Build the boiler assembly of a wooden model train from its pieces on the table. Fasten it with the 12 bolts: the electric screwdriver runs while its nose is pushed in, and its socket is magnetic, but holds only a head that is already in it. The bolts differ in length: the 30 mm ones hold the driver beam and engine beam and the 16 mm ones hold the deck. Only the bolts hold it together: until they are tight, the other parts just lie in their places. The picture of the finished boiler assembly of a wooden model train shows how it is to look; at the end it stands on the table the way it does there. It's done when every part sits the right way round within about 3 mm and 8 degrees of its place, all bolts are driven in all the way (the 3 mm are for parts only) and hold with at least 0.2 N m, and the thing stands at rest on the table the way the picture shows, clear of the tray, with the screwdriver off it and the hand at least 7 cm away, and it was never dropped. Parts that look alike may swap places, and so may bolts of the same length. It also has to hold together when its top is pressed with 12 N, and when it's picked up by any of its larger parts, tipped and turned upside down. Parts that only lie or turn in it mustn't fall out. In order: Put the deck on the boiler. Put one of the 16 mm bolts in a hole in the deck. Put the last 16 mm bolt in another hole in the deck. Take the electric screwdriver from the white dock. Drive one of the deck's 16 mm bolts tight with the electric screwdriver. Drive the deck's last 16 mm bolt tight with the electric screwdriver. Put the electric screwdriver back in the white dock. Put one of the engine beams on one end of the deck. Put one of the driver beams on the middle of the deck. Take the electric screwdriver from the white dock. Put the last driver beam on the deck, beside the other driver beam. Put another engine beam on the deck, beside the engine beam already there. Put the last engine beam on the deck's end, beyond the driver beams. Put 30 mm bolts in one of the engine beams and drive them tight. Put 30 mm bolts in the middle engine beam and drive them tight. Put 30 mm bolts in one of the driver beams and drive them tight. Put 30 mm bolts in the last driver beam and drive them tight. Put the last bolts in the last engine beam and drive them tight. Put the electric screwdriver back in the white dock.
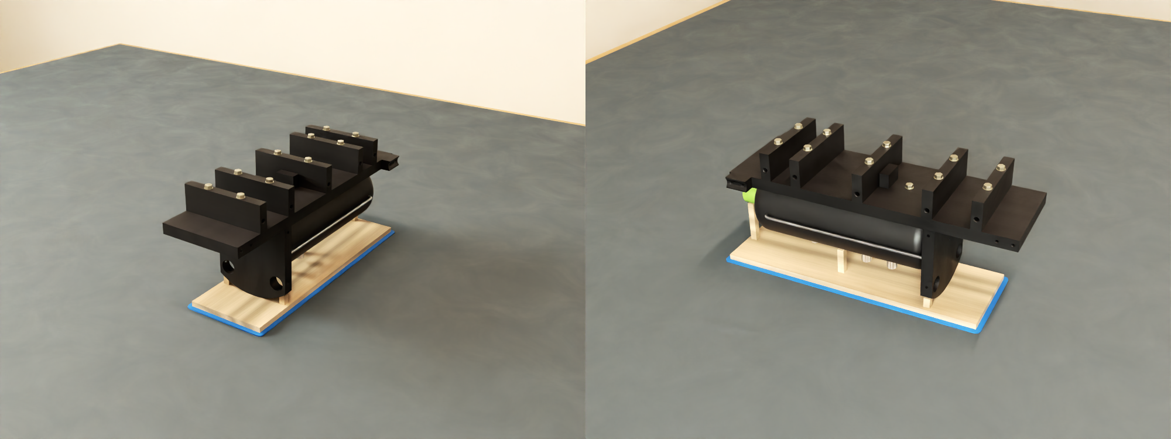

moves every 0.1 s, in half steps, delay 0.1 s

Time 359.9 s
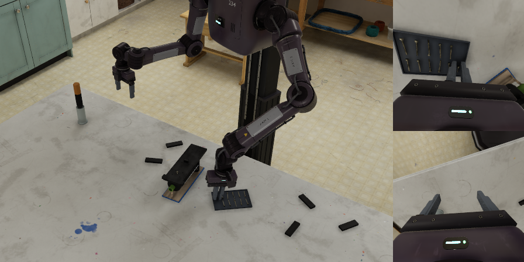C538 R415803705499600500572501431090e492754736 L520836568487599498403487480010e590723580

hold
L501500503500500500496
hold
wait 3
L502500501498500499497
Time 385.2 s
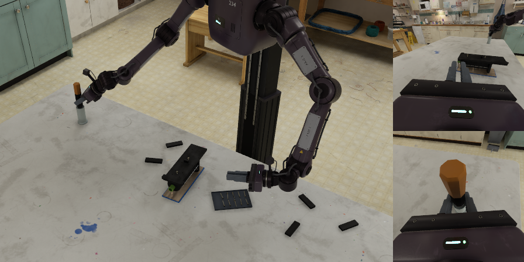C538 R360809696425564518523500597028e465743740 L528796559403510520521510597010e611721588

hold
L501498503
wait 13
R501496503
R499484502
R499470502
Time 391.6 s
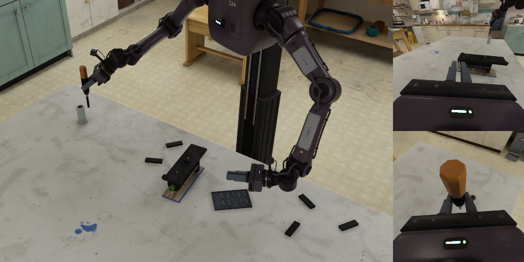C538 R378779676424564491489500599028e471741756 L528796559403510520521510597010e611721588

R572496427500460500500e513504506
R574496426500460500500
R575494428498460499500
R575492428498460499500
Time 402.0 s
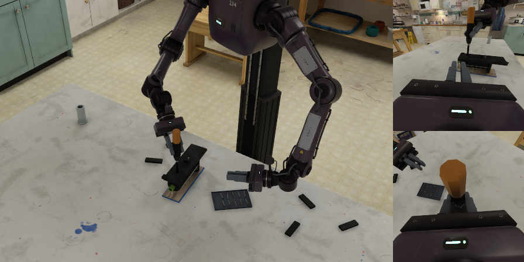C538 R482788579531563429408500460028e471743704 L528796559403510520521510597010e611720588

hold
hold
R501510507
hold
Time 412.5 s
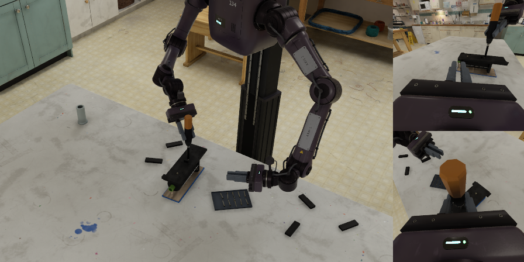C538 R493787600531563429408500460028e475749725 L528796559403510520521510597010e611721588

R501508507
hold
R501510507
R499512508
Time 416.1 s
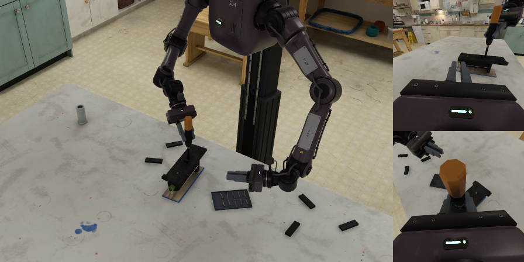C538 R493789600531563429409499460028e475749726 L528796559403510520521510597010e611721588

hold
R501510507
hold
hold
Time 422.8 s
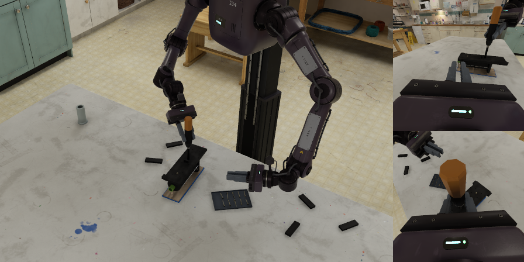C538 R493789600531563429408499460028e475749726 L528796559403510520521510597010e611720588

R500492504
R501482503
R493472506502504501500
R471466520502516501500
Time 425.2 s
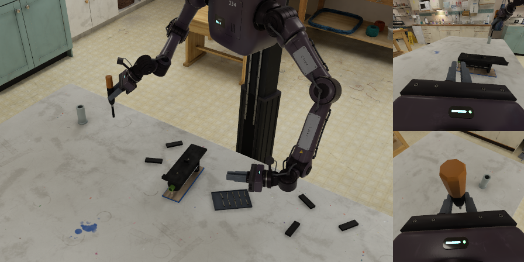C538 R400782669424565494492500600028e475745750 L528796559403510520521510597010e611721588

R435496559502544501500e454490456
R450496544500532500500
R467496529499522502500
R486496516
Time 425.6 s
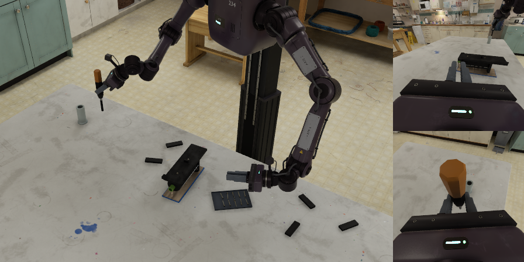C538 R389782679425564513518500598028e468744744 L528796559403510520521510597010e611721588

hold
R501496503500500500500
hold
hold
hold
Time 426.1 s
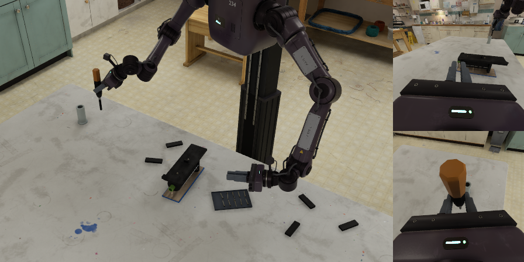C538 R388782679425564514519500598028e467744743 L528796559403510520521510597010e611721588

hold
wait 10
R495498507
R478498516
R458498525
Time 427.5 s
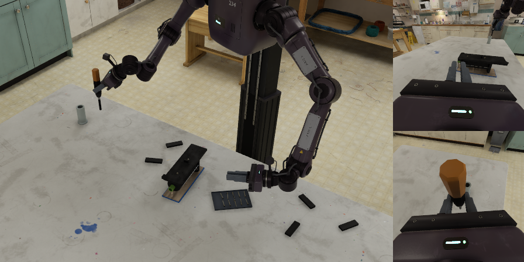C538 R386782681425564514519500598028e468744744 L528796559403510520521510597010e611721588

R443498534
R433498543
R427498547
R430498545
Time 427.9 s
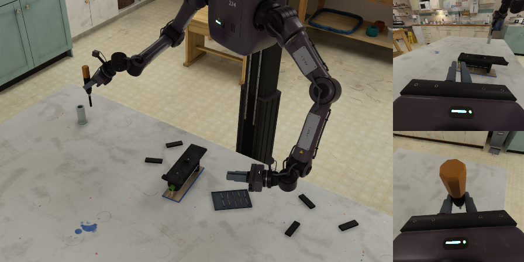C538 R371782689425564515519500598028e472746743 L528796559403510520521510597010e611721588

R436498542
R448506534
R470520519
R490532509
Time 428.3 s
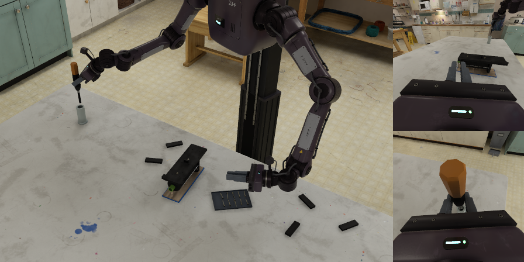C538 R360785696425565514519500598028e472747740 L528796559403510520521510597010e611721588

R498538504
R501546503
R502554501500500500500
R502556501
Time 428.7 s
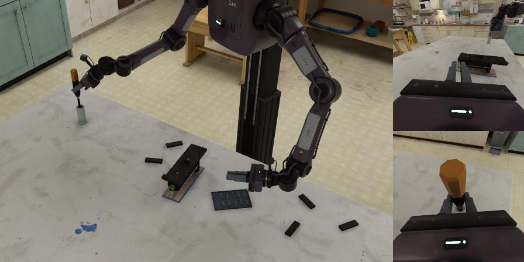C538 R359795696425564515519500598028e474748737 L528796559403510520521510597010e611721588

R502544501e495500487
R504528502
hold
hold
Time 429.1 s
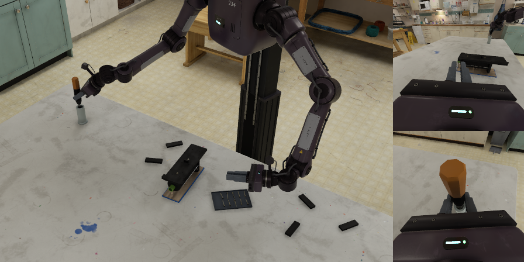C538 R359803696425564515519500598028e473748736 L528796559403510520521510597010e611721588

hold
hold
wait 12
R501498503
R501506503
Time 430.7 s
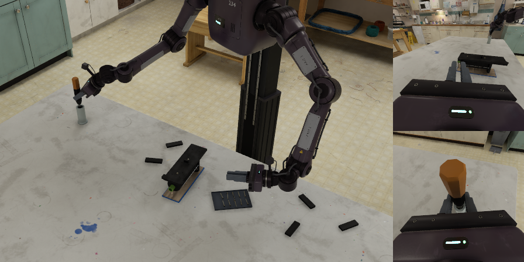C538 R359803696425564515519500598028e473748736 L528796559403510520521510597010e611721588

R502516501
R503520499
R502520501
R501516503
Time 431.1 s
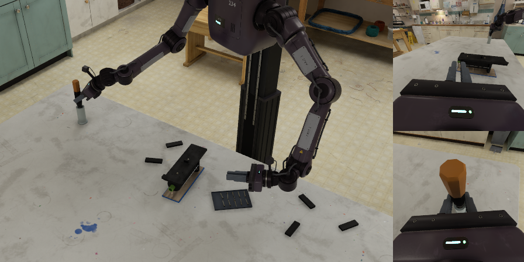C538 R359807696425564515519500598028e473748734 L528796559403510520521510597010e611721588

R503512503
R501508503
R501510503
hold
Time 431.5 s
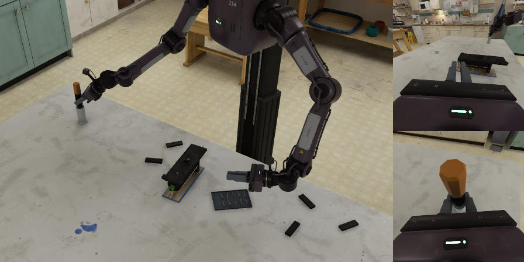C538 R360809696425564515519500598028e473748733 L528796559403510520521510597010e611721588

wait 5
R498504504500500500534
hold
hold
hold
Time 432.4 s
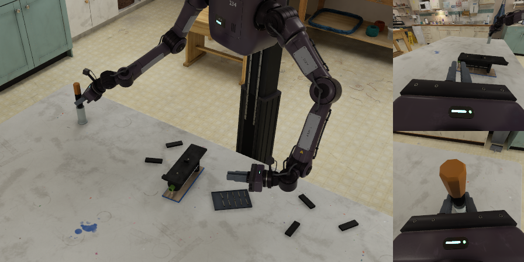C538 R360809696425564515519500598028e473748733 L528796559403510520521510597010e611721588

hold
hold
hold
hold
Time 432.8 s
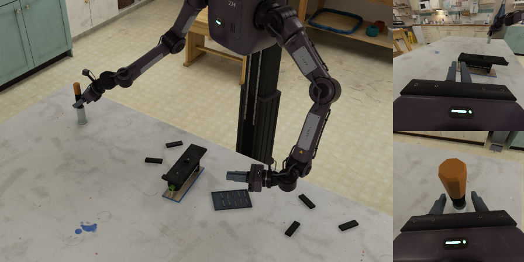C538 R359810696425564515519500598062e473748733 L528796559403510520521510597010e611721588

hold
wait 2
R499500502
hold
hold
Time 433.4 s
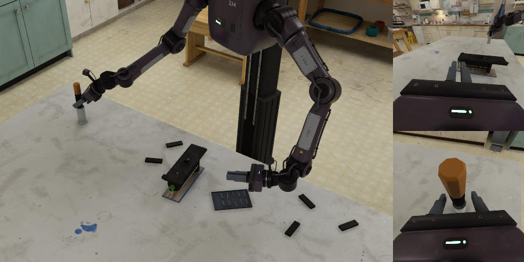C538 R359810696425564515519500598062e473748733 L528796559403510520521510597010e611721588

hold
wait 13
R511492500
R528484497
R547476492501500498500
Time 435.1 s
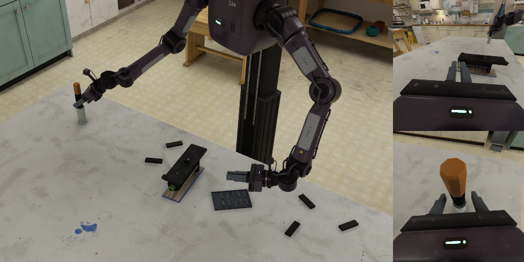C538 R362809695425564515519500598062e475749734 L528796559403510520521510597010e611721588

R562470488503496497500
R566476479514486489500
R564488465528472475500
R558494458536460468500
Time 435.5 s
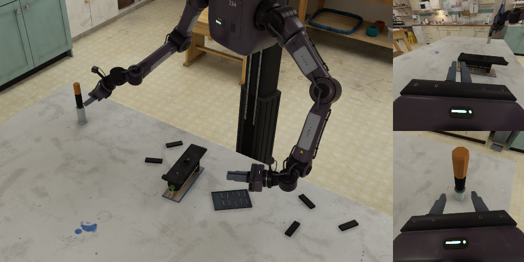C538 R376804689430570514507488599062e478750740 L528796559403510520521510597010e611721588

R557498455537454466505
R556500457534452467500
R557502455532450466504
R560506454531446464500
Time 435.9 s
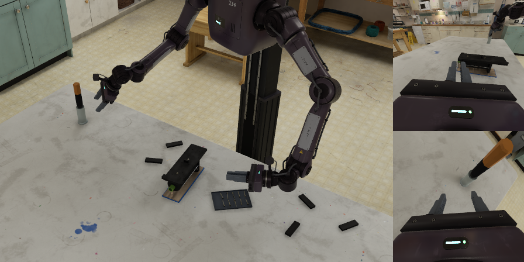C538 R389804679445583511466466588064e476749741 L528796559403510520521510597010e611721588

R565510452530442463506
R568514449525438463500
R568518449523434462509
R571522448519432462500
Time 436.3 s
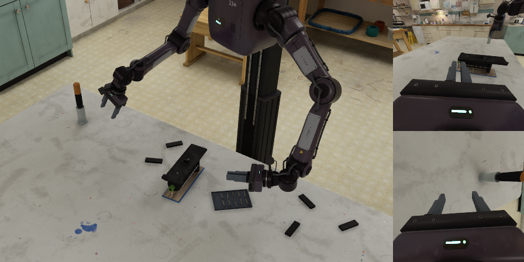C538 R404807668466593508422466553066e480751733 L528796559403510520521510597010e611721588

R571522448514430463515
R573522449510430463500
R573522449506430466504
R571522448502428466500
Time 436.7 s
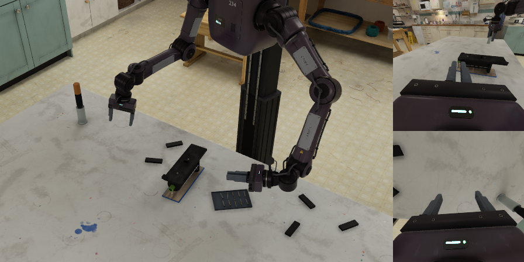C538 R420812655489599505401489501085e485753720 L528796559403510520521510597010e611721588

R571522448497426466503
R572524446491428466500
R571528448489428467500
R566530450485432469500
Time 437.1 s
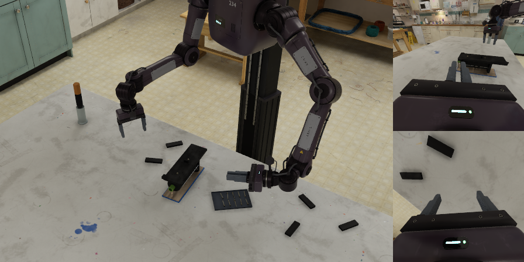C538 R435818643514599501416512447088e488750706 L528796559403510520521510597010e611721588

R561530455482436472500
R561530457478440475500
R561532457476442476505
R558532458474444475500
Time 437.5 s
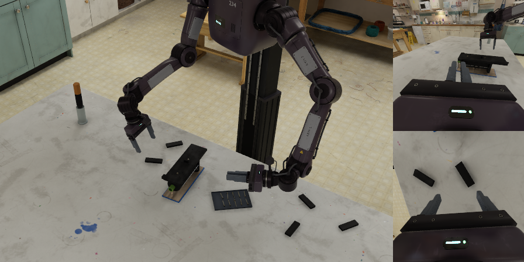C538 R449826633534594497454514413088e483745697 L528796559403510520521510597010e612720587

R553532458473448477500
R545528467476458481500
R533520480481470487497
R519510491487484494500
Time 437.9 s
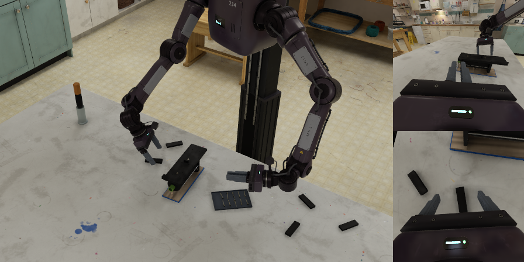C538 R459832624549587495486502401093e472735688 L528796559403510520521510597010e612720588

R507502499495494498500
R501498503
hold
hold
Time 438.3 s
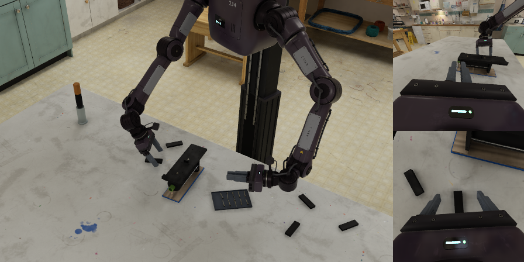C538 R460833623550586494489500401090e471733686 L528796559403510520521510597010e612720588

hold
hold
R502496505
hold
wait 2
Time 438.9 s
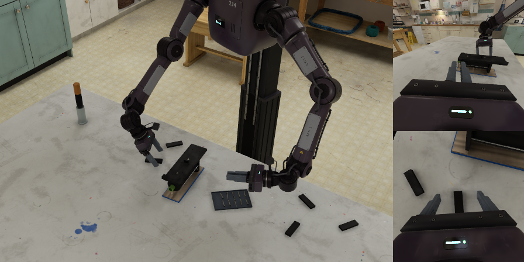C538 R460833624550587494489500401090e471734687 L528796559403510520521510597010e612720588

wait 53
R498496504500500500470
R489496506
R480496506500500500460e491490496
R479498508500500500460
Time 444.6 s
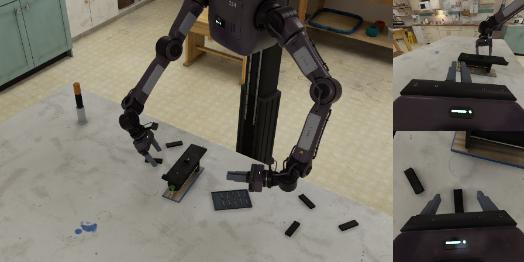C538 R457833624550586495489500401078e470732686 L528796559403510520521510597010e612720587

R486496507499500502466
hold
hold
hold
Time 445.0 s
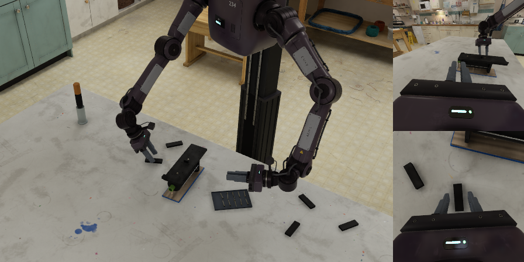C538 R455833624549587494489500401044e469732686 L528796559403510520521510597010e612720587

hold
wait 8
R500500504
R500506504498500499500
R501512503
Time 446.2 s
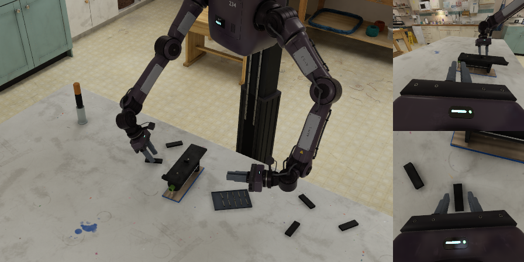C538 R455833624549587494489500401044e468731685 L528796559403510520521510597010e612720587

R503512503e515496485
R504506506e529508489
hold
hold
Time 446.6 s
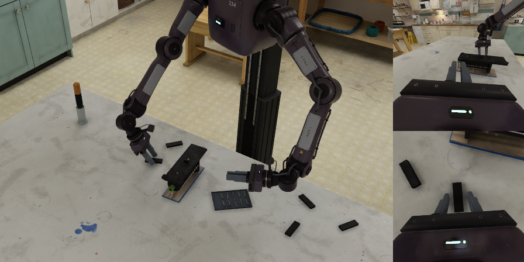C538 R455836624550586494489499401044e472731683 L528796559403510520521510597010e612720588

hold
R502496505500500500460
R502496505500500500460
R502496505500500500460
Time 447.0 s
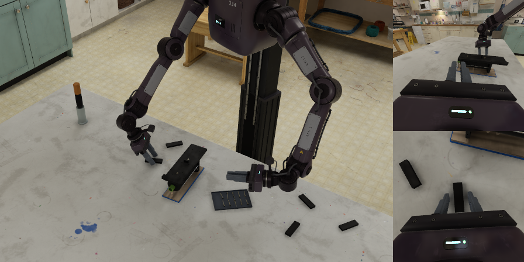C538 R455836624550586494489499401044e471731683 L528796559403510520521510597010e612720588

Re503502499
R504496506500500500464
hold
hold
